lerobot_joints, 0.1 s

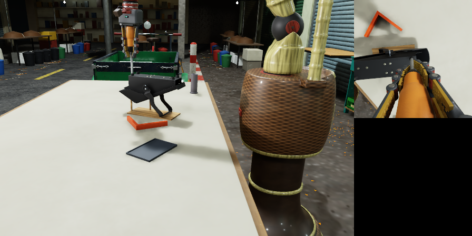R joints -2 24 19 78 -1 58 117, 694 18 267, 2 -2 -100, 91 -42 3, 25. Torso joints 215. Base. Camera 455 1289 400, 3 -95 -31, -100 -3 1
{"j1.pos": -1.8, "j2.pos": 23.9, "j3.pos": 19.2, "j4.pos": 77.6, "j5.pos": -0.9, "j6.pos": 57.6, "j7.pos": 117.3, "grip.pos": 19, "t1.pos": 214.6, "forward.pos": 0.0, "left.pos": 0.0, "turn_left.pos": 0.0}

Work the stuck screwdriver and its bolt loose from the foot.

{"j1.pos": -1.8, "j2.pos": 24.5, "j3.pos": 18.8, "j4.pos": 76.9, "j5.pos": -0.9, "j6.pos": 59.0, "j7.pos": 117.3, "grip.pos": 5, "t1.pos": 214.7, "forward.pos": -0.1, "left.pos": 0.0, "turn_left.pos": 0.0}
